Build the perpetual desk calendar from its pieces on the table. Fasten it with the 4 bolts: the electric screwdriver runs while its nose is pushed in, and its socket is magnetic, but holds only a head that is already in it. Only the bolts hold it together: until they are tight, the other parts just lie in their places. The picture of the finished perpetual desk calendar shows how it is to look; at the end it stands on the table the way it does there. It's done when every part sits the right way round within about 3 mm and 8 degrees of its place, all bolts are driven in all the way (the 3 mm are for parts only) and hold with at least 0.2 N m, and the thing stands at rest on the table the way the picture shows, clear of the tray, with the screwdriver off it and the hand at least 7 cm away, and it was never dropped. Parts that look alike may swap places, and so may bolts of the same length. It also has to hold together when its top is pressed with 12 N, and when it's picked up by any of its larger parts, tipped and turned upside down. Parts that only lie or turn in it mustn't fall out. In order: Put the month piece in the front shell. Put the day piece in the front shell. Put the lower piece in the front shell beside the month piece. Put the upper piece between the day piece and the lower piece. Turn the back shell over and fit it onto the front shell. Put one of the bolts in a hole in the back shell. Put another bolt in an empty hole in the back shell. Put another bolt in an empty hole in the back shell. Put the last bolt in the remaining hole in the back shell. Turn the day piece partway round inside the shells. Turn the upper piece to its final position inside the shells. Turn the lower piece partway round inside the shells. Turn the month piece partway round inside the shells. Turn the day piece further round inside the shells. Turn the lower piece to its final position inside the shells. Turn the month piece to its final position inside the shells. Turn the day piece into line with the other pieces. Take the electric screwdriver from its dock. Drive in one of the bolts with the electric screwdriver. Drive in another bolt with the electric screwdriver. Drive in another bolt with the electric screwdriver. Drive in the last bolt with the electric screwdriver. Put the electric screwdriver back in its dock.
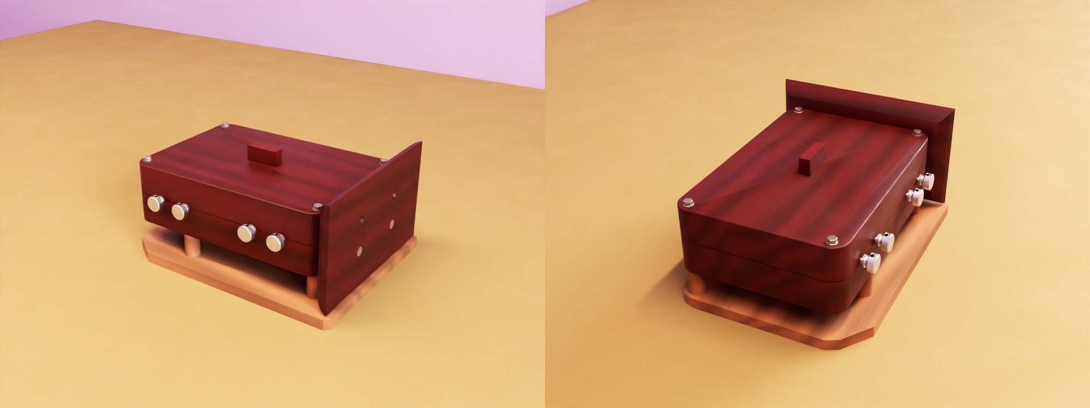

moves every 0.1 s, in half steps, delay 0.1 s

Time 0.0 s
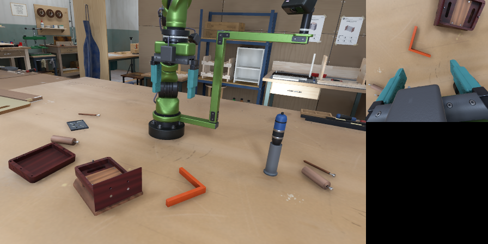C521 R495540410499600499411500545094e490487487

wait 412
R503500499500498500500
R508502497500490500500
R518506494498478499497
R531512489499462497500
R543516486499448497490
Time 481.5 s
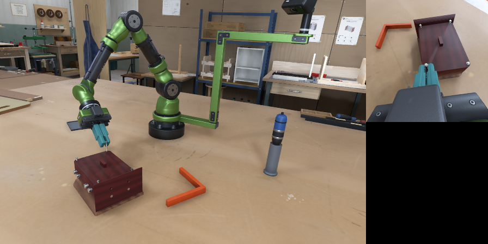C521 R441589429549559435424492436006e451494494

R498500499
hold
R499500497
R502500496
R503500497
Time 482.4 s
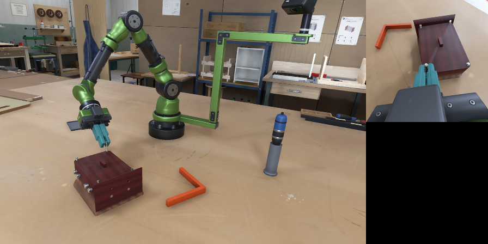C521 R442589429549559435424492436006e452494494

R498500504
R497502501
hold
R498504499
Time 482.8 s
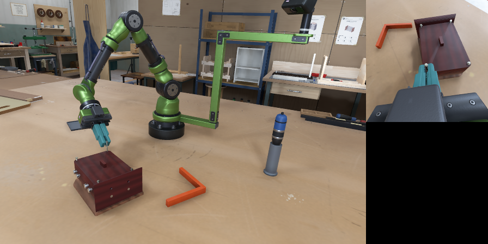C521 R442589430549559435424492436006e452494494

hold
R498502499
hold
hold
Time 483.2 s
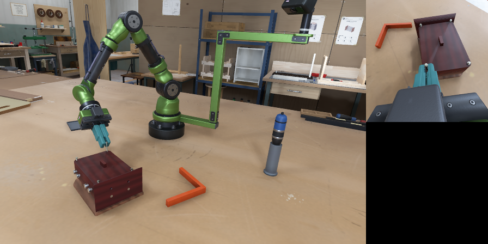C521 R442590429549559435424492435006e451494494

hold
hold
hold
hold
hold
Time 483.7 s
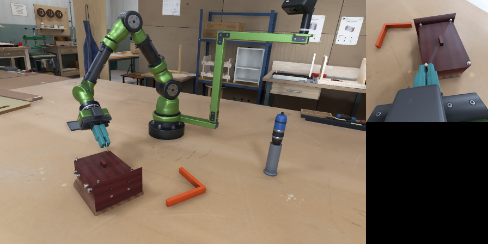C521 R442590429549559436424492435006e451494494

R500500500
R500502500
R500504500
R500506500
R500504500500500500514
R500502500500500500505
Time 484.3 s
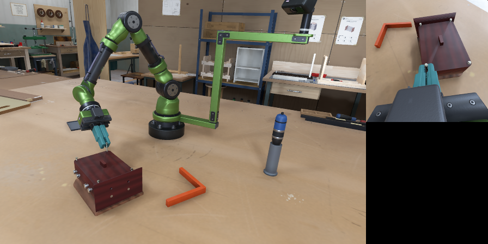C521 R442591429549559435424492436006e451494494

hold
hold
hold
hold
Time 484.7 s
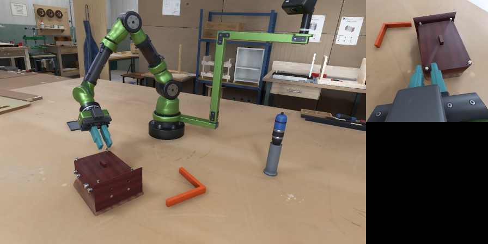C521 R442591429549559435424492436020e451494493

hold
hold
hold
hold
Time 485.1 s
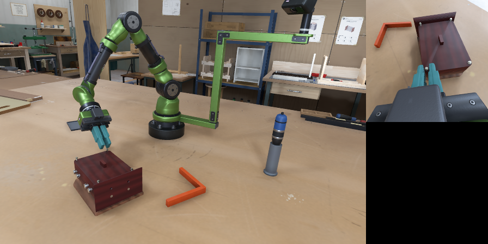C521 R442591429549559435424492436011e451494493

hold
hold
hold
hold
